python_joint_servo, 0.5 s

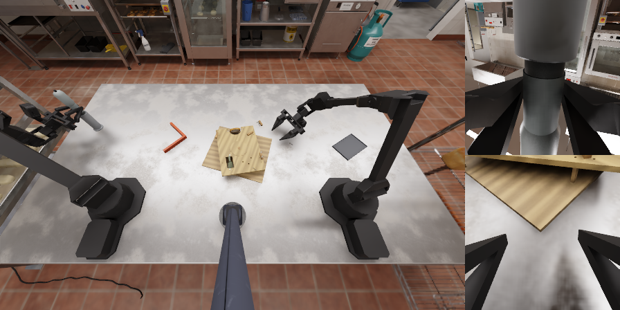R joints 14 30 104 53 73 -132, 391 -228 787, -37 70 -61, 89 46 -1, 66. L joints -57 30 109 97 86 41, 460 721 899, 91 -42 3, 42 91 0, 29. Head 0 60. Camera -93 0 1412, 50 0 -87, 0 -100 0
right.servo_j([0.242, 0.519, 1.811, 0.925, 1.280, -2.309])
right.gripper.move(0.066)
left.servo_j([-1.002, 0.519, 1.901, 1.692, 1.500, 0.720])
left.gripper.move(0.029)
head.move(0.001, 1.046)

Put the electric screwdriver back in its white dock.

right.servo_j([0.241, 0.501, 1.802, 0.909, 1.302, -2.281])
left.servo_j([-1.002, 0.521, 1.901, 1.684, 1.494, 0.719])
left.gripper.move(0.055)
